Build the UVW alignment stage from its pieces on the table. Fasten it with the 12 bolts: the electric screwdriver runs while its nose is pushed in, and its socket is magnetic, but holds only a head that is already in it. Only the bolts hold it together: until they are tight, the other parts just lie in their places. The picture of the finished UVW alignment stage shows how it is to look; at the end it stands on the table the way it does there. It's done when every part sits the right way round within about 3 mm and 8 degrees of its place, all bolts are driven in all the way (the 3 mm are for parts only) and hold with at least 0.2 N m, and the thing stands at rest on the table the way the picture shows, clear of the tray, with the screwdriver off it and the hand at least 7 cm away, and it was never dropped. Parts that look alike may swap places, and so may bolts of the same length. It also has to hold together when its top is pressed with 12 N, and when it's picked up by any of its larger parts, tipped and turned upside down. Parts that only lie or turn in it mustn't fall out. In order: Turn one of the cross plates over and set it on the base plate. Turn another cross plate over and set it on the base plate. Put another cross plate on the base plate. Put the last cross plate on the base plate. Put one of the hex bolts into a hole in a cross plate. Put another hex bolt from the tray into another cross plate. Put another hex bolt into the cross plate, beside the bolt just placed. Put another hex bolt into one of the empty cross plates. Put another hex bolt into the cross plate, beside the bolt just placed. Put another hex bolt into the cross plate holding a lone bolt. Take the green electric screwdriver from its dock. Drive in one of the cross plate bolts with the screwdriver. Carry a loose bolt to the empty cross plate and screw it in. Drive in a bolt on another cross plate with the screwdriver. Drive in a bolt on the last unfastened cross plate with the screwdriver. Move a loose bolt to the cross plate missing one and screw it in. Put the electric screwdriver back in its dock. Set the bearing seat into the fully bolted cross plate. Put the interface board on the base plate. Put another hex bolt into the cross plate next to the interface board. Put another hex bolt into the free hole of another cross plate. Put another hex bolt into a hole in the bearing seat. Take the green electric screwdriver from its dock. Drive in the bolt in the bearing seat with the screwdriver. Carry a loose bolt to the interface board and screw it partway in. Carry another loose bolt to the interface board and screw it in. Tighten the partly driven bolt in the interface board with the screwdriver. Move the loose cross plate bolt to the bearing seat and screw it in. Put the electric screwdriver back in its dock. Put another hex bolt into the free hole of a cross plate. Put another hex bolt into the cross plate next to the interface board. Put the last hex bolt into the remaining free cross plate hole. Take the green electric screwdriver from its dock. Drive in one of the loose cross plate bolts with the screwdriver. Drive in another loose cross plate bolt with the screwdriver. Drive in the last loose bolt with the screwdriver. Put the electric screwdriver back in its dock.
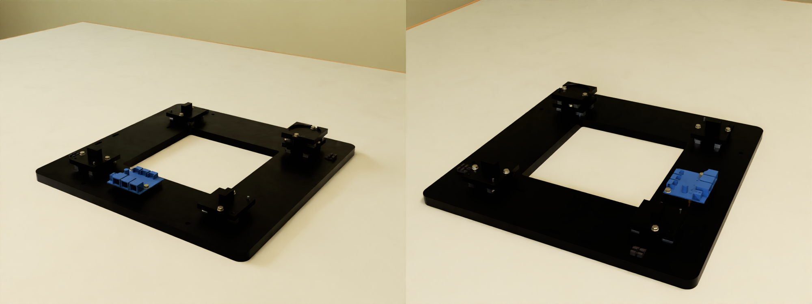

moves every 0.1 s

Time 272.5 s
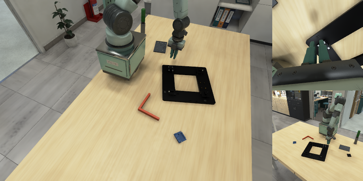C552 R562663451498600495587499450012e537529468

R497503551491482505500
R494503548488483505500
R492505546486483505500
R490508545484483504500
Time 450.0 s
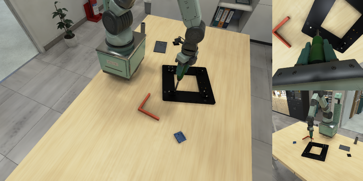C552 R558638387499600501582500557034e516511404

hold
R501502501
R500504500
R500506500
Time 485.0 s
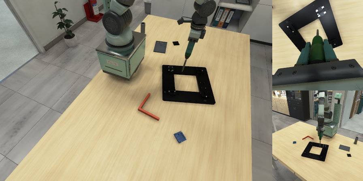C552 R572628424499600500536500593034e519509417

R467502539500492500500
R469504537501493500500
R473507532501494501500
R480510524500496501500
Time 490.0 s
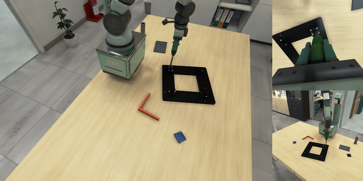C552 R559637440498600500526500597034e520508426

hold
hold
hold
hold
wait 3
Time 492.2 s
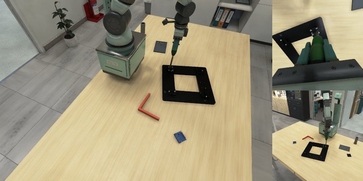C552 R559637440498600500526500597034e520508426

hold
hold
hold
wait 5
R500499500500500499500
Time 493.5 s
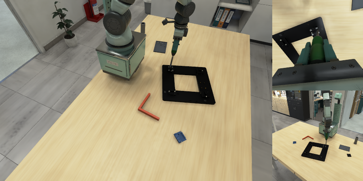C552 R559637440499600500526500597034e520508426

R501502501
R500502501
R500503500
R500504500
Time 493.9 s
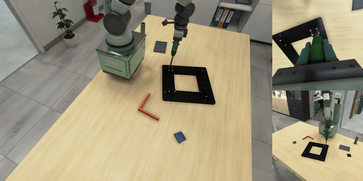C552 R559638440498600500525500597034e521509426

R500504500
R500505500
R500505499
hold
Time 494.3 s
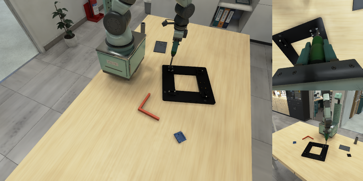C552 R559639440498600500525500597034e522509426

R500504500
hold
hold
hold
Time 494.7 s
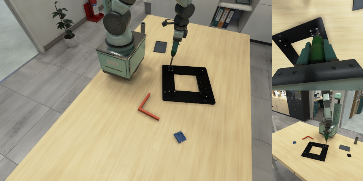C552 R559639440498600500526500597034e522509426

R500504500
hold
hold
R500504500
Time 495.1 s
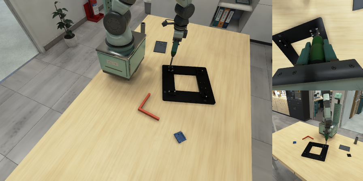C552 R558639440498600500526500597034e522509426

hold
hold
hold
R500504500
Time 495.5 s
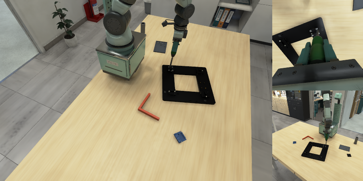C552 R558639440498600500526500597034e522510426

hold
R500504500
hold
R500504500
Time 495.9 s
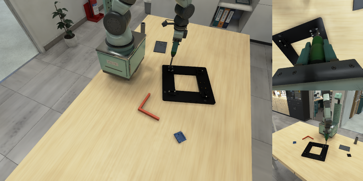C552 R558640440498600500526500597034e522510426

hold
R500504500
hold
hold
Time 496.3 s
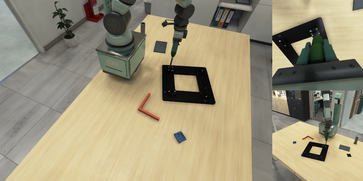C552 R558640440498600500526500597034e522510426

R500504500
hold
hold
R500504500
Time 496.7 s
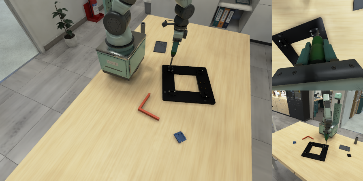C552 R558640440498600500526500597034e522510426

hold
hold
hold
R501504500
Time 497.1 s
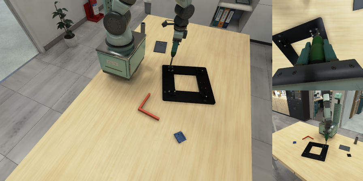C552 R558640440498600500526500597034e523510426

hold
R500504499
hold
hold
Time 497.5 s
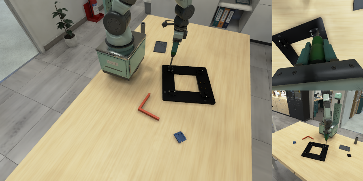C552 R559640440498600500526500597034e523510426

hold
hold
hold
hold
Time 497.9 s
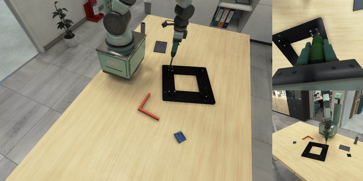C552 R558640440498600500525500597034e523510426

hold
hold
hold
hold
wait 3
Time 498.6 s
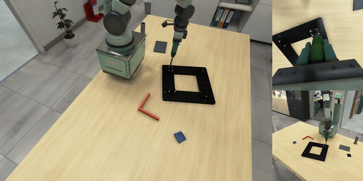C552 R558640440498600500526500597034e523510426

hold
hold
hold
hold
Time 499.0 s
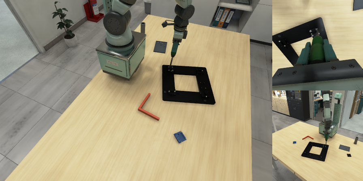C552 R559640440498600500526500597034e523510426

hold
hold
hold
hold
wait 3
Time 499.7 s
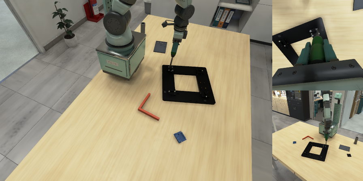C552 R559640440498600500526500597034e523510426

hold
hold
hold
hold
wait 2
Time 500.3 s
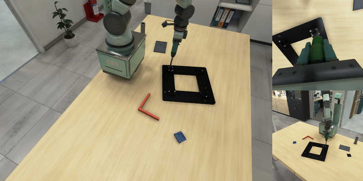C552 R559640440498600501526500597034e523510426

hold
hold
hold
hold
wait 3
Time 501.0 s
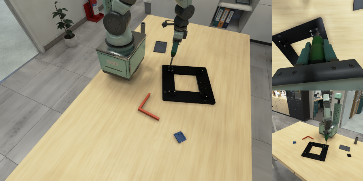C552 R559640440498600501526500597034e523510426

hold
hold
hold
hold
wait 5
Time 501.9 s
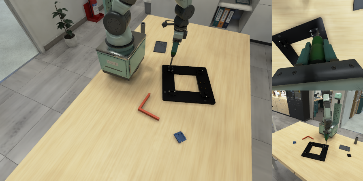C552 R559640440498600501526500597034e523510426

hold
hold
hold
hold
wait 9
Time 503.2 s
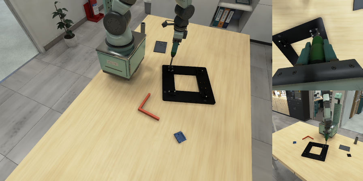C552 R559640440498600500526500597034e523510426

hold
hold
hold
hold
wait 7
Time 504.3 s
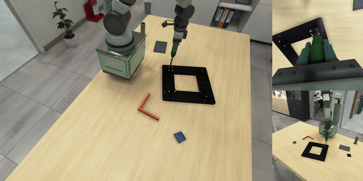C552 R559640440498600500526500597034e523510426

hold
hold
hold
hold
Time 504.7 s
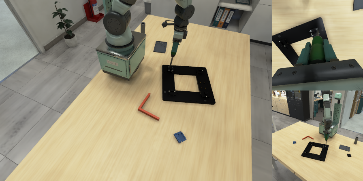C552 R559640440498600501526500597034e523510426

hold
hold
hold
hold
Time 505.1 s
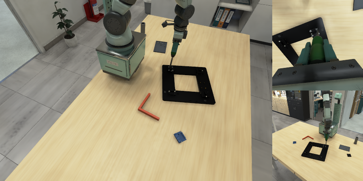C552 R559640440498600501526500597034e523510426

hold
hold
hold
hold
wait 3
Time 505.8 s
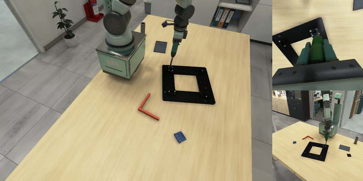C552 R559640440498600500526500597034e523510426

hold
hold
hold
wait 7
R500499500
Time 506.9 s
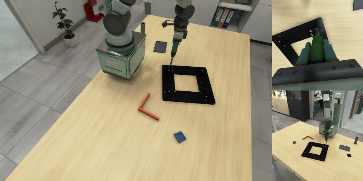C552 R559640440498600500526500597034e523510426

R500493500
R497486508500498499500
R492478522500495499500
R487475534500492500500
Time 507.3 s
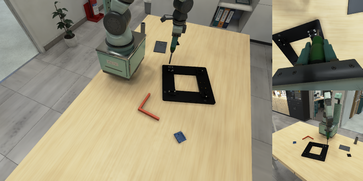C552 R556633446500600500521500598034e517507428

R483479541500490500500
R481482545500488500500
R481484545500488500500
R481485545500488500500
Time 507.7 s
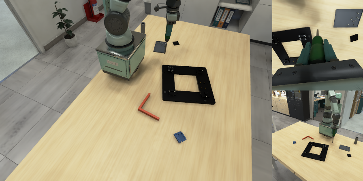C552 R549626465500600500504500600034e509503435

R480487545500488500500
R478488546500488500500
R479487546501488500500
R480486547501488500500
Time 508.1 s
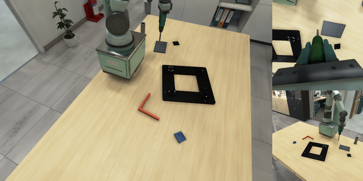C552 R540621485500600500486500599034e505502441

R480486546500488501500
R480487546500488500500
R481488546500488500500e510506514
R481488547500487500500
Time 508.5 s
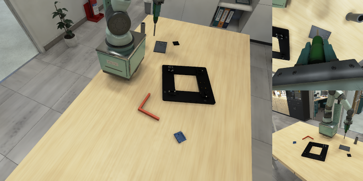C552 R532615505500600499468501595034e507503447

R481488548501487500500
R480489547501488500500
R479491546500488500500
R480491546500488500500
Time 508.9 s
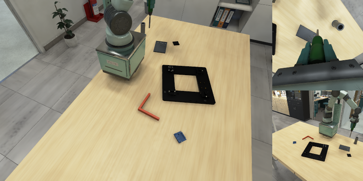C552 R524611525500600499451501587034e512507457

R480491548500487500500
R481492548500487500500
R479495548501488500500
R482507539501490500500
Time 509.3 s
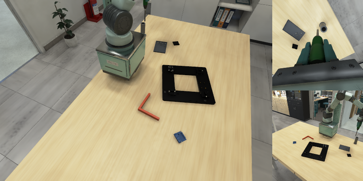C552 R516609546500600500437501577034e515514470

R488524526500493500500
R496539513500497500500
R499548505
R500548501
